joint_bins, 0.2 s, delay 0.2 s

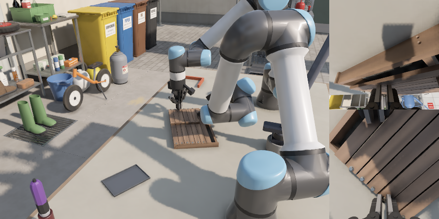R joints 19 17 117 131 93 -141, 488 -142 814, -3 -7 -100, 34 94 -7, 6. L joints 60 35 121 194 121 34, 360 -110 811, 71 -20 -68, 26 96 -1, 8. Camera 72 1046 1454, 34 -82 -47, -93 -38 -2

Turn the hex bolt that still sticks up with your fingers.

128 128 128 128 128 128 0 128 128 128 128 128 128 25
